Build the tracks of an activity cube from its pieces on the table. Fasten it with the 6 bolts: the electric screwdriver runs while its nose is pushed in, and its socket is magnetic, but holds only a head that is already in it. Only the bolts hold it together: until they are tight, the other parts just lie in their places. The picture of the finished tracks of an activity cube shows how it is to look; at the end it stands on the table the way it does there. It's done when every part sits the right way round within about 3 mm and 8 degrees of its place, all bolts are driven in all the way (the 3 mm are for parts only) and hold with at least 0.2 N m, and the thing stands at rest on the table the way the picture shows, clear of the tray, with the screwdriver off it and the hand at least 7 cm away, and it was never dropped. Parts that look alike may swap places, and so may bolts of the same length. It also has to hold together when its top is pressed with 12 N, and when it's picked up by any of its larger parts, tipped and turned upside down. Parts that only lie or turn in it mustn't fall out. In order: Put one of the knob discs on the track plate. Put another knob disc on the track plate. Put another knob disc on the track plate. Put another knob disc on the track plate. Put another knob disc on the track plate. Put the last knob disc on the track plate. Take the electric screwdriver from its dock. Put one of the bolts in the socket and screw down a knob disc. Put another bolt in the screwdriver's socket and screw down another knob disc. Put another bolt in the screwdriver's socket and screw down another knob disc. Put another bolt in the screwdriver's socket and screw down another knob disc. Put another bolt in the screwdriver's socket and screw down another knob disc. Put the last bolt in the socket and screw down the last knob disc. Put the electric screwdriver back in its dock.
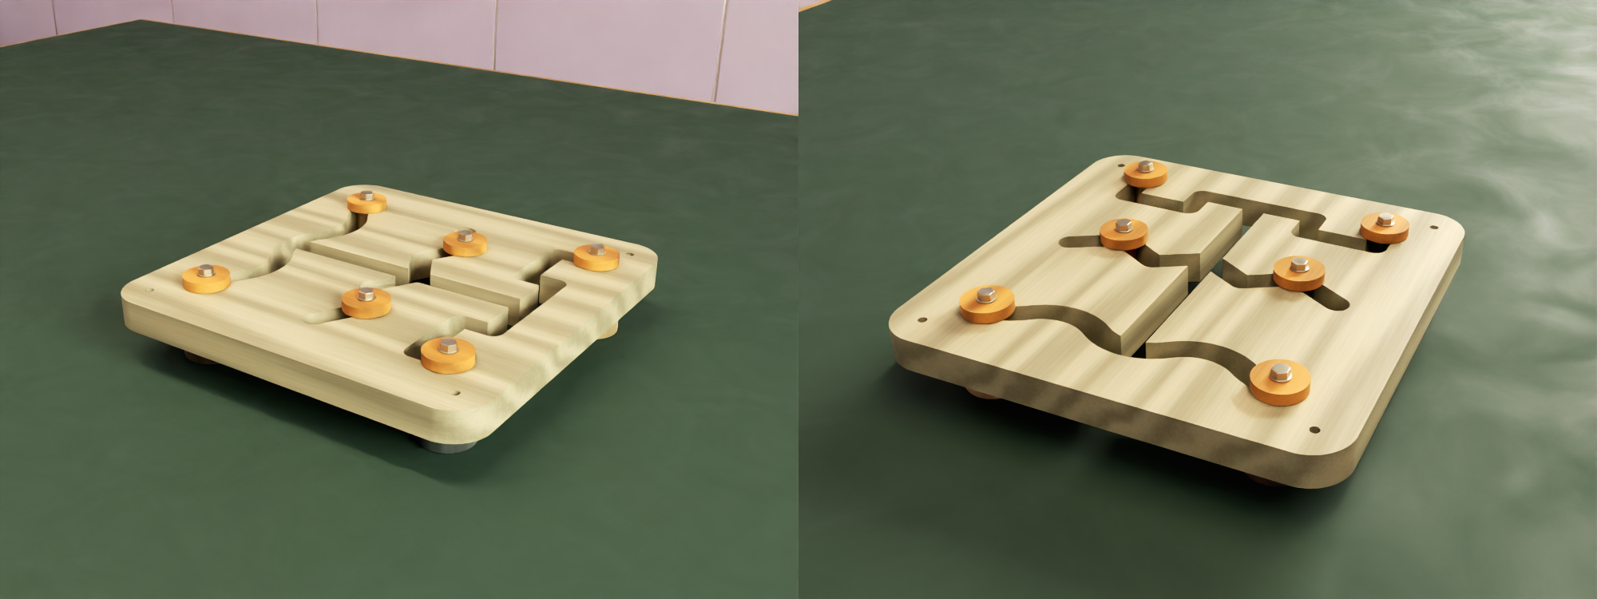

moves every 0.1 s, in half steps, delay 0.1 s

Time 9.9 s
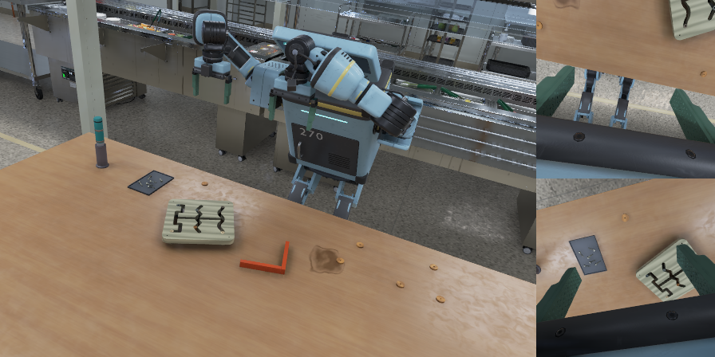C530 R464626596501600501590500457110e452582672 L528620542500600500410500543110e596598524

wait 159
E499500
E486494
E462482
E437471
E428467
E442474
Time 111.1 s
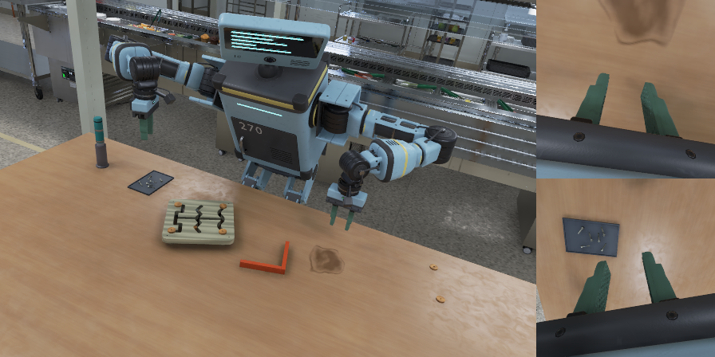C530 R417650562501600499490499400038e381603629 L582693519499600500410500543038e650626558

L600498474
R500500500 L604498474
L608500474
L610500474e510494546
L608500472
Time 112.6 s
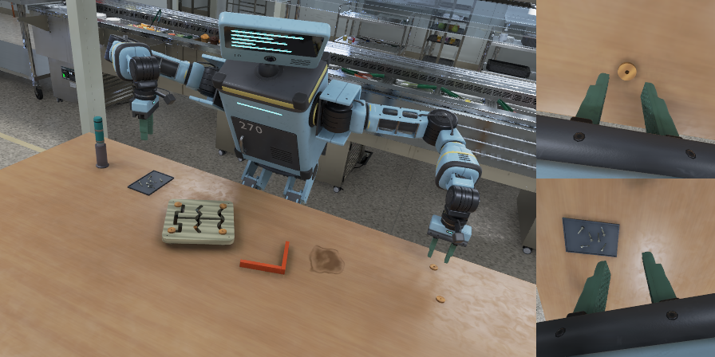C530 R417650562501600499490500400038e381602629 L652703501499600500410499543038e655623574

hold
hold
hold
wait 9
L498508500
L496520498
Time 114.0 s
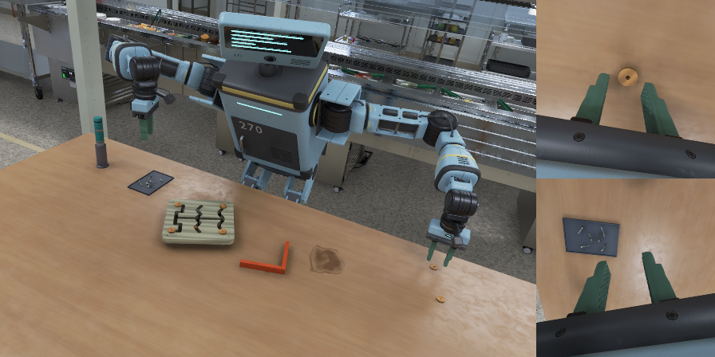C530 R417650562501600499490500400038e381602629 L652705501500600500410500543038e655624574

L496526498e498510490
L498526498
L500516498
hold
hold
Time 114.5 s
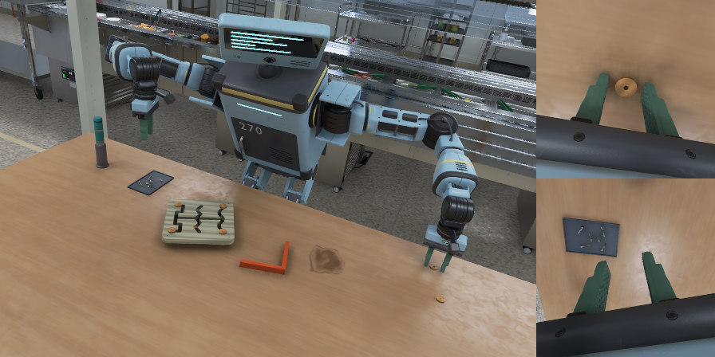C530 R417650562501600499490500400038e381603629 L651710501500600500410500543038e655625572

L500500500500500500477
hold
hold
hold
hold
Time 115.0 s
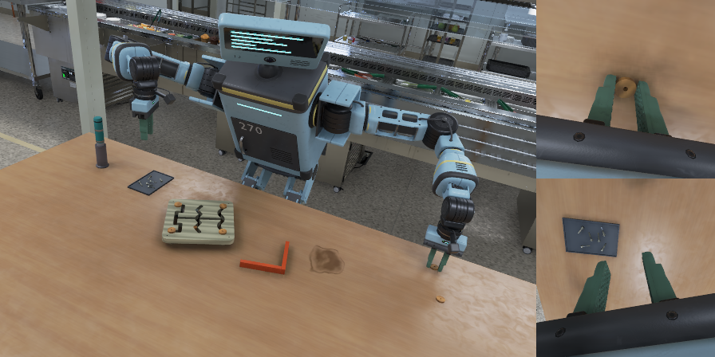C530 R417650562501600499490500400038e381603629 L651710501500600500410500543023e655625572

hold
L500500500500500500490
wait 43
R502500498500500498500 L500496500
R506498490496502494500 L500486500
R514498478492504486500 L500470502
R524496458488506474500 L496444504
R538492438484508462500 L482426502
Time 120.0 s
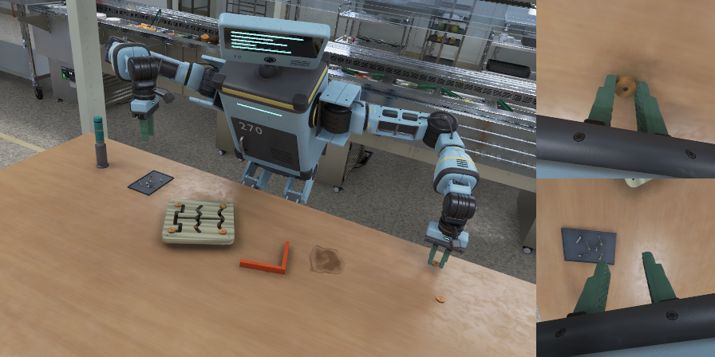C530 R421650557512599494487496401038e381604628 L651703501500600500410500543023e655624575

R554488424480510450500e498518480 L456424502502500502500
R562484418478512442500 L432434504504500506500e502502504
R568478416478514436500 L416450502504500508500
R570478420478514432500 L408468502504500508500
R576474426478512430500 L404472504504502508500
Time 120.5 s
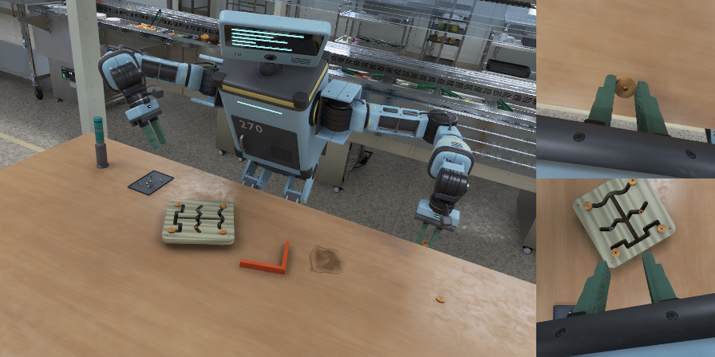C530 R438645535559576473471488405038e380613622 L632687502495600502410495543023e655623575

R580472436480512430500 L402472502504500508500e494508474
R584474450480510428500e500572482 L400472502504500508500
R582476462480508430500 L400470504504500510500
R582472466482506434500 L396466504504500510500
R580478468488504444500 L394468508506500512500
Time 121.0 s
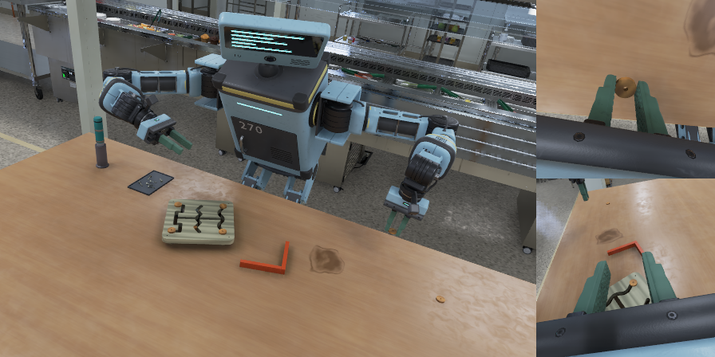C530 R460639522588521458458496409038e381633615 L605679503488599505410487543023e653624566

R572482468490502458500 L398468506508500514500
R564486474492500472500 L398468506508500516500
R544494482496500486500 L398468506508500518500
R528498490 L396466506510500520500
L394464506510500524500
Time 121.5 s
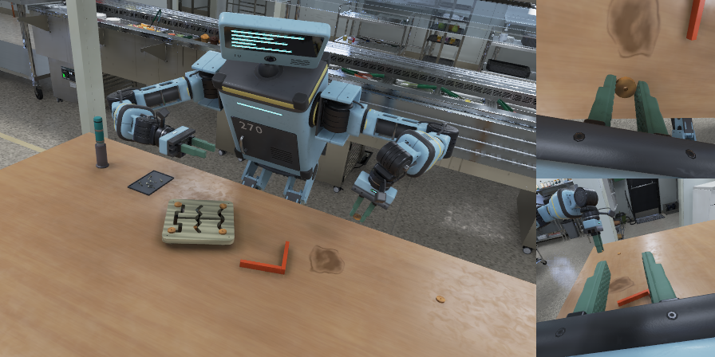C530 R475636516590499457457500410038e387645606 L577670505473596513414470541023e647626551

R504500500 L392464504512500526500
L392466504512500528500
L392466506514500530500
L394466510516500534500
L396464512516500536500e470502464
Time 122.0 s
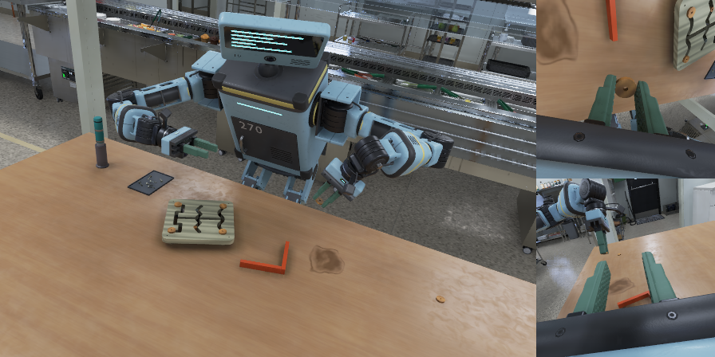C530 R475636516590499457457500410038e387645605 L547660506449583525425444535023e637628537

L398462510516500538500
L400462508516500540500
L402464506518500542500
L402464504520498544500e464518468
Re496494500 L400462504520498544500
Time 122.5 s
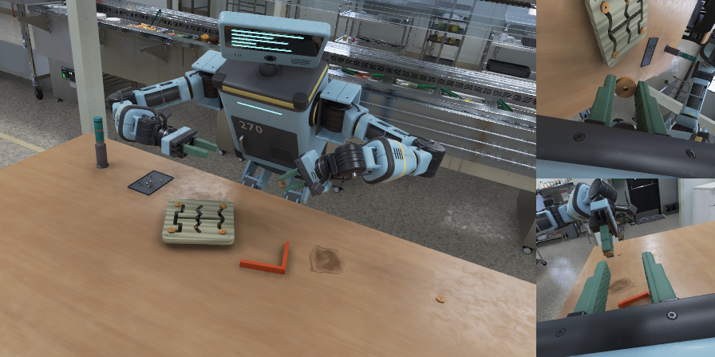C530 R475636516590499457457500410038e387645606 L520650509424554537452416523023e628631528

L400460502520498544500
L404458502518500542500
L408460504518500542500e440558470
L412464504516498538500e434576476
L418470506514498532500e428582482
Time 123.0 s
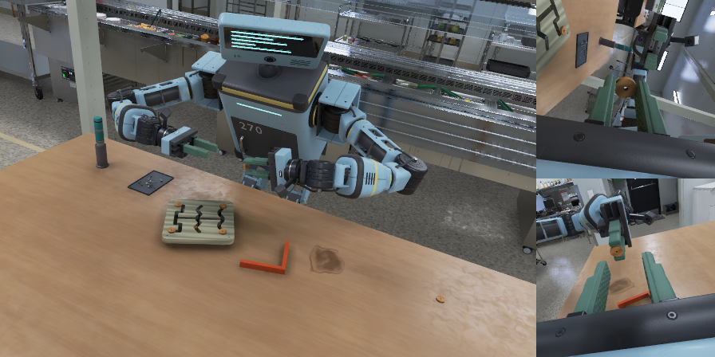C530 R475636516590499457457500410038e387644605 L494639510411515542487401507023e612645519

L424476510512500524500e428572488
L434482514508500516500
L452490514504498508500
L470498514
L486500508
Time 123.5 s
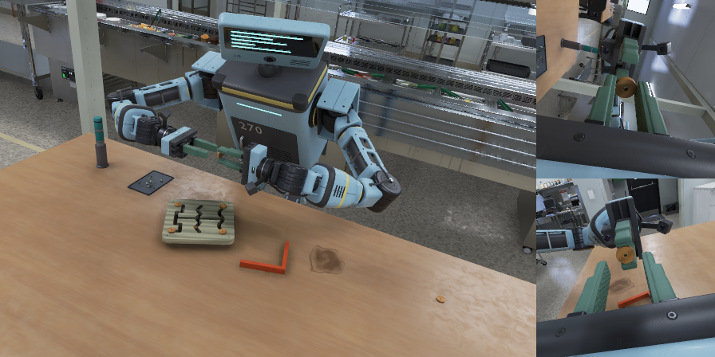C530 R475636516590499457457500410038e387644605 L478635513409500543500400500023e598655517

hold
hold
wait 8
R502500498
R510500496
R518498494
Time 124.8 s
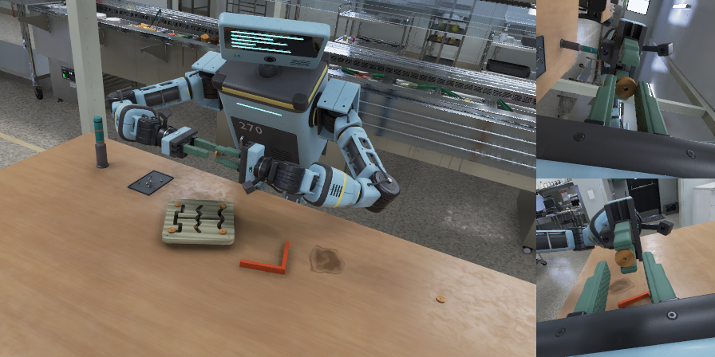C530 R476636515590499457457500410038e387644605 L478635514409500542500400500023e598655516

R520498492
R516498492
R508500496
hold
R500500500500500500477
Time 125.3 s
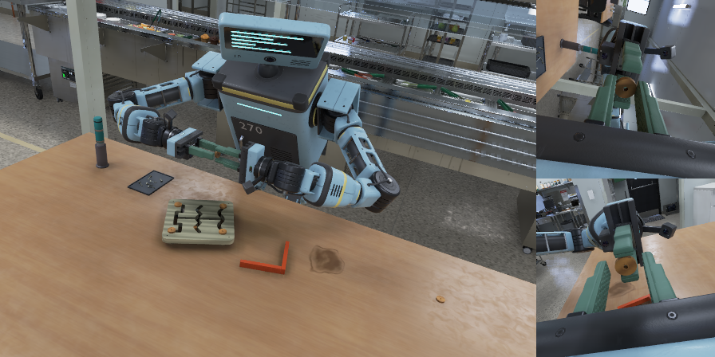C530 R479636514590499457457500410038e389643602 L478635514409500542500400500023e598655516

R500500500
hold
hold
hold
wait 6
L500500500500500500515
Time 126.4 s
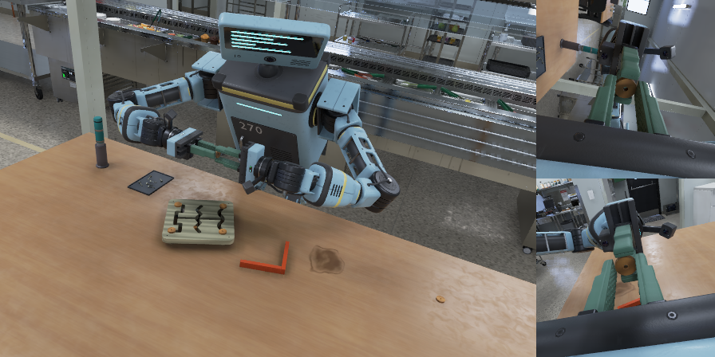C530 R479636514590499457457500410023e389643602 L478635514409500542500400500023e598655516

hold
hold
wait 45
R494500504 L506500498
R486502508 L518500492
R476512516502500510500 L536504486498500498500
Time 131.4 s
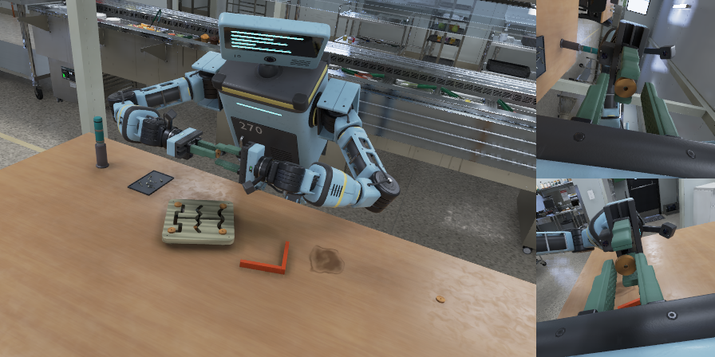C530 R478636515590499457457500410023e388644604 L479635513409500542500400500038e599655517

R468530522506500524500 L556510482496500492500
R468552526510498542500 L576518480494500486500
R474574530514496560500 L590528478490500480500
R482584530516494568500 L596536474488502476500
R486584530518494570500e516384484 L600540470488502474500e564462526
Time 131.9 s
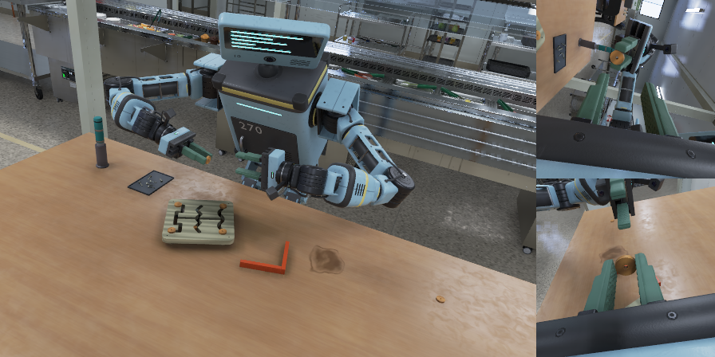C530 R471649521585534460460493409023e384625608 L498640508410514542488401506038e615650522

R488582532520492572500 L600542468488500474500
R486578534520490572500 L600540468488500474500
R484580536522488570500 L600540468488500474500
R484580536522488568500 L600536468488502474500
R484580534522486566500e582436434 L598536468488502472500
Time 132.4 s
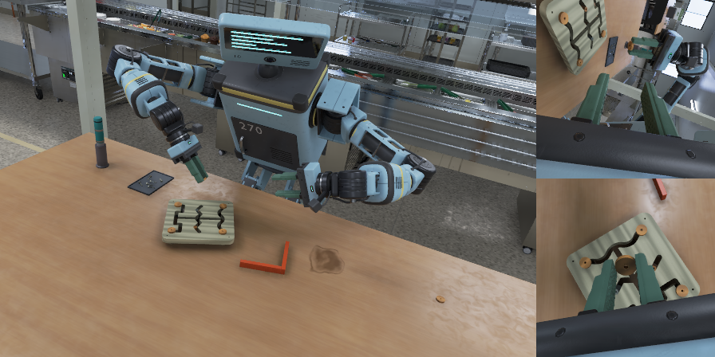C530 R466671531547585478476489404023e396599597 L525651499417539539465408517038e629642530

R482582530524486562500e582466428 L598536472488500472500
R484580524522488552500e568504432 L598540474488500474500
R490576518518490538500 L600540472488500474500
R494558512510494524500 L598538474488500474500
R496540506 L598538474488500474500
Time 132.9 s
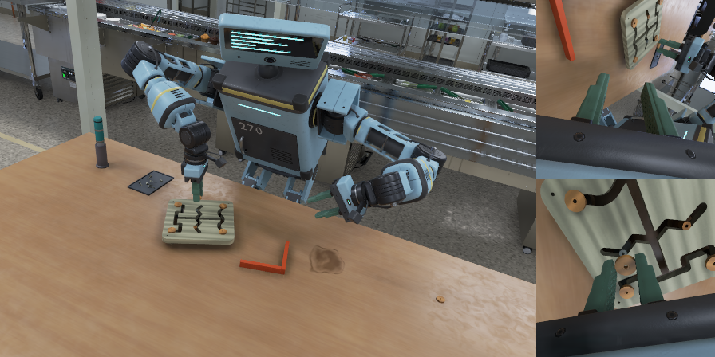C530 R462692537504600499490499401023e413598581 L553661491429562533444422527038e636636537

R500522502 L600538476488500472500
L600538476488500472500
L602536476488502474500
R500500502 L604534474488502474500
L604534472486500472500
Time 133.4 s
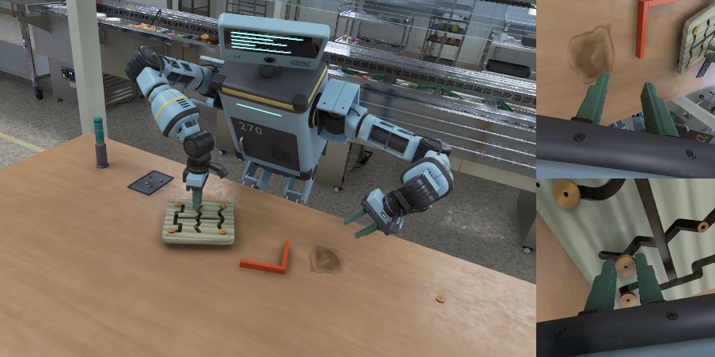C530 R462696538501600499490499400023e414600580 L580671485447581525427441535038e641633542

L604534470486500472500
L604536470488500474500
L602536470488500474500
L600534468488500474500
L600530466488500472500
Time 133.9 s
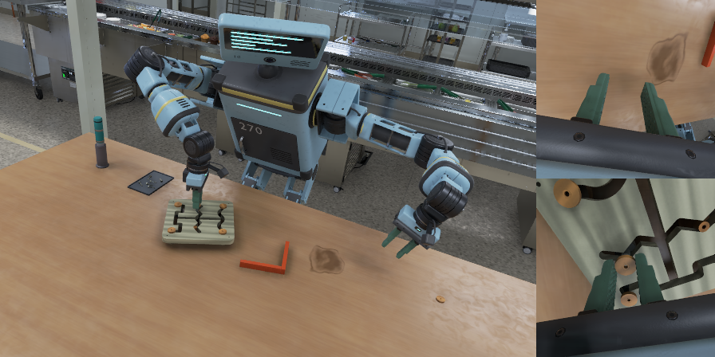C530 R462696538501600499490499400023e413599580 L609681476468594515416465541038e642632544

L600530470488500472500e500494502
L602532474486500474500
L596536478486500476500
L586546480490500478500
L568552482492500482500
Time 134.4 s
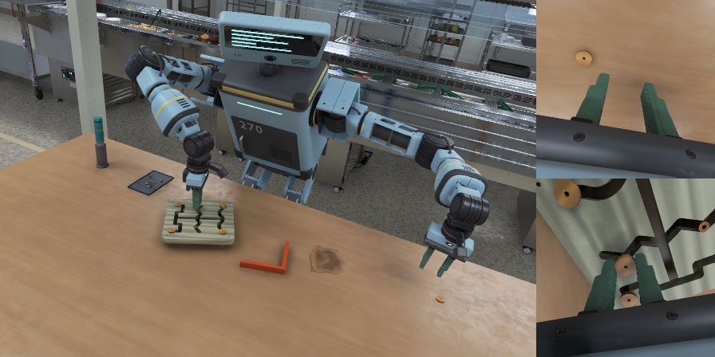C530 R462696538501600499490499400023e414599580 L636690469491600504410490543038e642632544

L544560484492500486500
L524556488494500492500
L508542494
L500528496
L498512498
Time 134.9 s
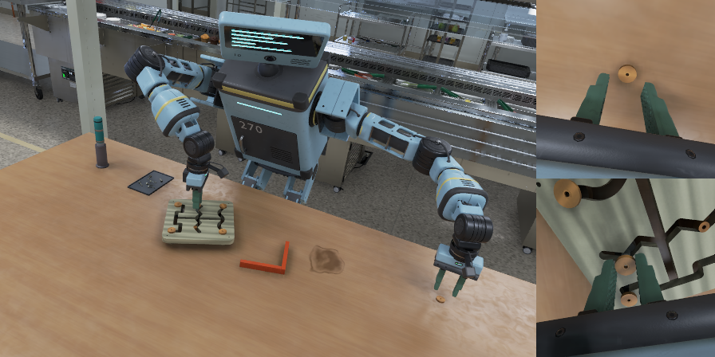C530 R462696538501600499490499400023e414599580 L645703467499600500410499543038e641636543

L500502500
hold
hold
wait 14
R500502500 L500504500
R500508498 L498514500
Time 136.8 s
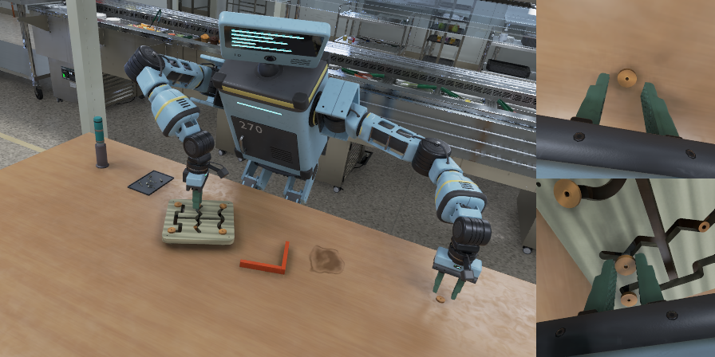C530 R462696538501600499490499400023e414599580 L644704466499600500410500543038e641636543

R500514498 L496524502
R500514500 L498528502
R502512500 L498522502
R502510500 L498512502
R500508500
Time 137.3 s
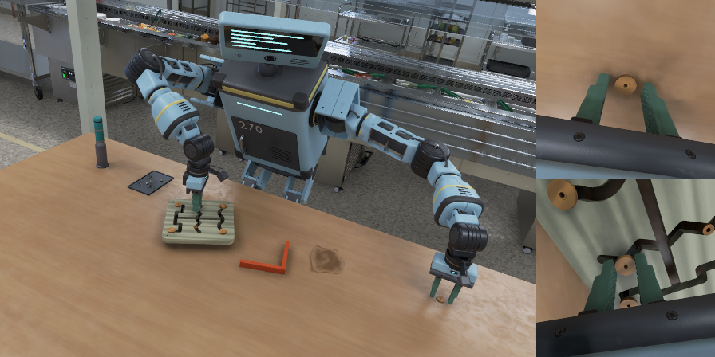C530 R462699538501600499490499400023e414601579 L644710467499600500410500543038e640637542

R498504500
R498502500
R498502500500500500515 L500500498500500500477
hold
L500500500
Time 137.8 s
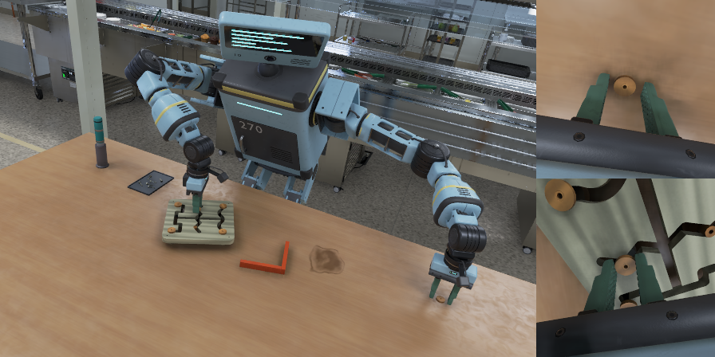C530 R462700538501600499490499400036e414602579 L644710467499600500410500543025e640637542

hold
hold
hold
L500500500500500498490
hold
L500500500500500500500
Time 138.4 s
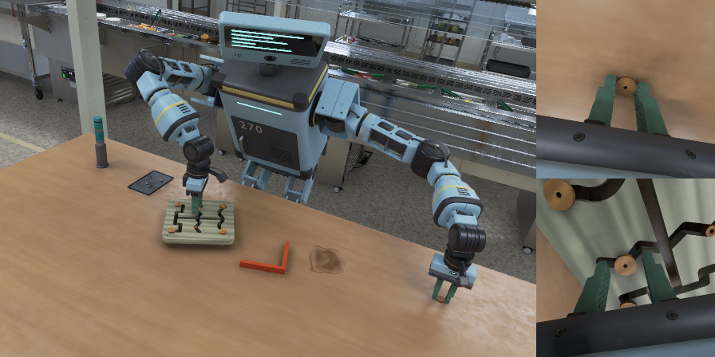C530 R462700538501600499490499400038e414602579 L644710467500600500410500543023e640637542

hold
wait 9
L500498500
R500492500 L500490500
R498480502 L500476498
R490460506 L496452498
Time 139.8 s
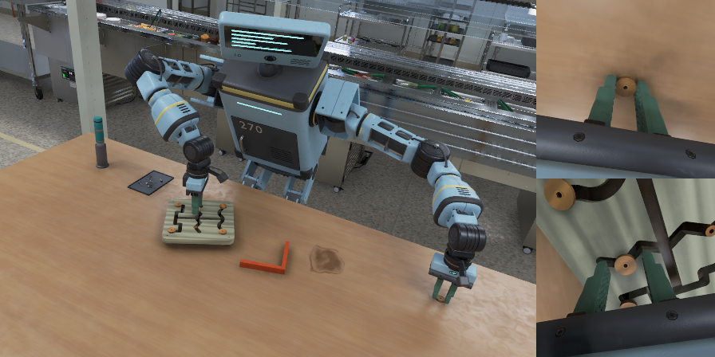C530 R462699538501600499490499400038e414600580 L644708467500600500410500543023e641637543

R480446512 L488432502
R462440522 L464432510
R446440532e444484560 L434444518
R438440536e432498568 L412466526
R434442536e434506572 L404484530
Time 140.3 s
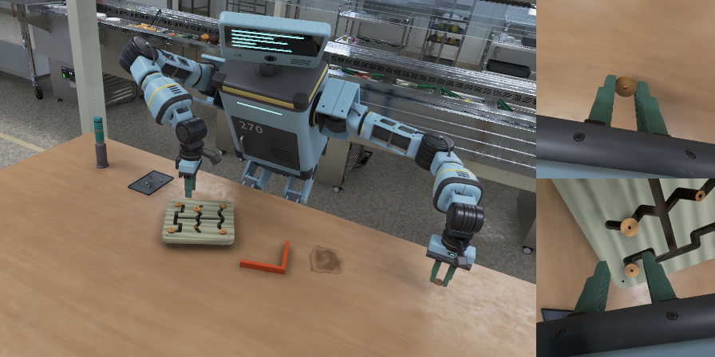C530 R452684543501600499490499400038e401595594 L634693469501600499410501543023e644630546

R434438536 L398494528
R436440538e448508576 L396500528
R436434536 L398496524
R434438536e460510572 L402498524
R436438534e466516568 L400498526
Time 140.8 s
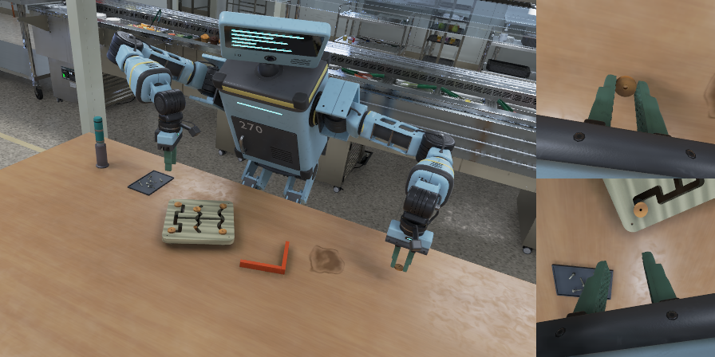C530 R434667553502600499490499400038e387596615 L606691477500600499410501543023e642632545

R438442534 L396498528
R444448528e478516552 L398496528
R448452522 L398496528
R462468516 L400498528
R480480510 L404498526
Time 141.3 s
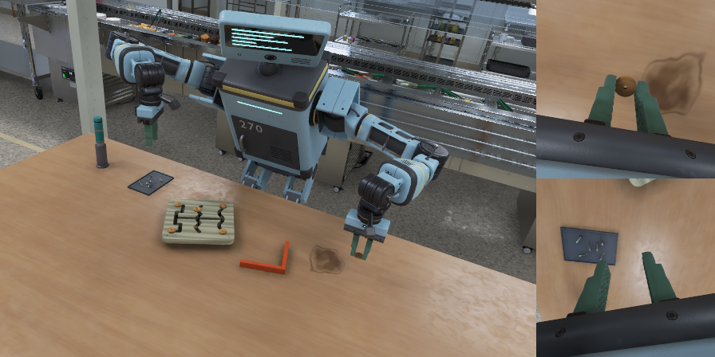C530 R419652561502600499490499400038e382600629 L578690484500600500410501543023e634640536

R492490504 L404496524e452528458
L400498524
L400498524
L402496526
L404496526
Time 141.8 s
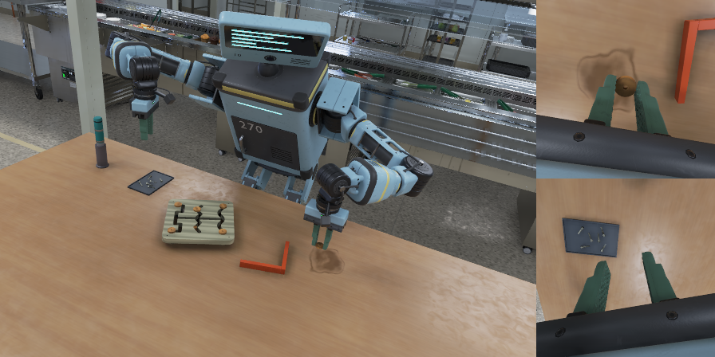C530 R417650562501600499490499400038e382600630 L551690491500600500410501543023e618648524

L400496526e422516460
L396498526e420500460
L396496526e416494462
L398496528e416486468
L396496530
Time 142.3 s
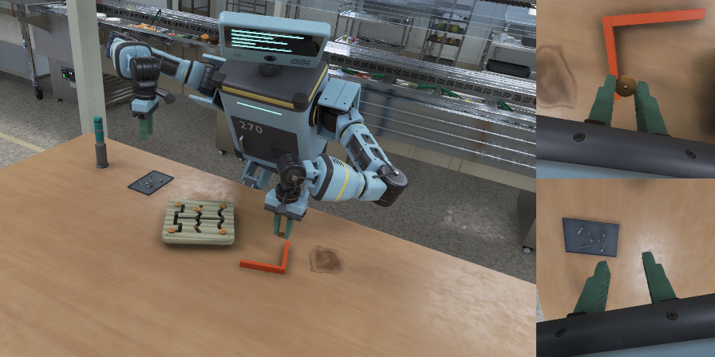C530 R417651562501600499490499400038e382600630 L524689499501600500410501543023e595649514

L396496526500500502500e406496480
L400500524e408488484
L402498522e412476488
L404498524
L402498524
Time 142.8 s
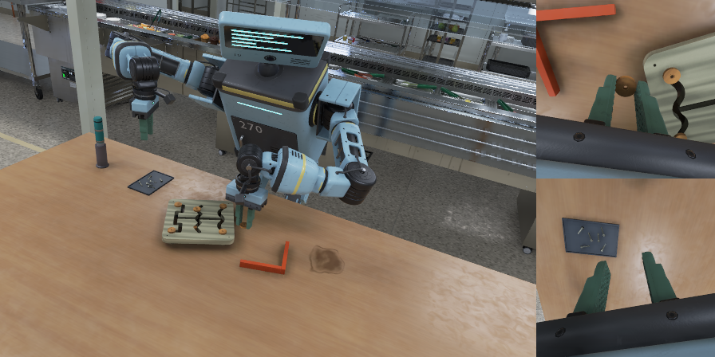C530 R417650562501600499490499400038e382600630 L496688505500600500410501543023e570645510

R500500500 L398498522
L400500524
L406504526e410490520
L422520522
L440536516
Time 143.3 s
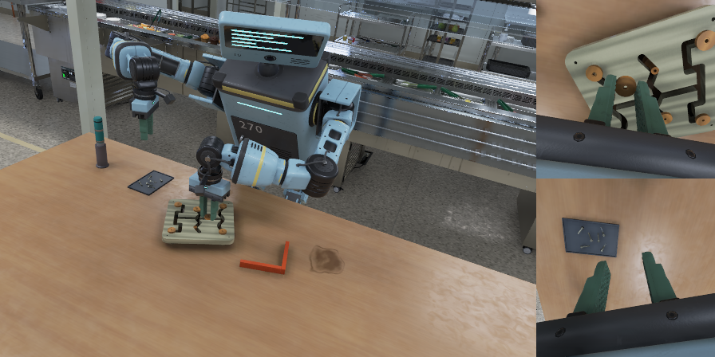C530 R417651562501600499490499400038e382600630 L470688512500600500410500543023e545644515

L468538510
L492530506
L502518502
hold
hold
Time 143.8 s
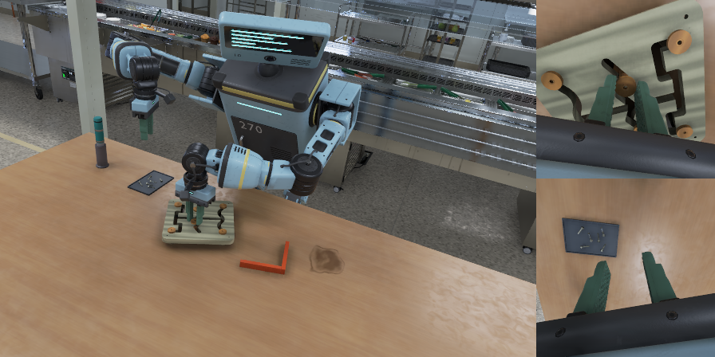C530 R418650562501600499490499400038e382600630 L464696514500600500410500543023e541647517

hold
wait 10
L502506498
L502512496
L502514498
L500512500
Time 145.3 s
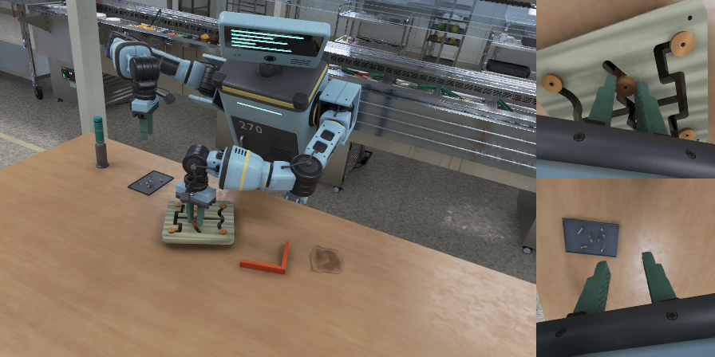C530 R417650562501600499490499400038e382600630 L464698514500600500410500543023e542648517

L500508500
L498506500
L498506500
L500504500500500500515
L500502500
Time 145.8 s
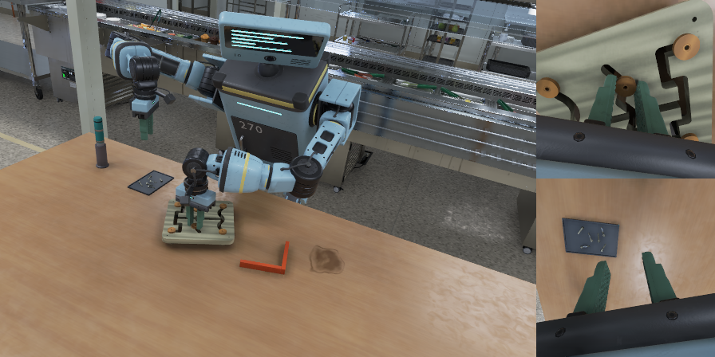C530 R417650562501600499490499400038e382600630 L464700514500600500410500543023e541649518

hold
hold
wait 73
E490500
E465500
E432500
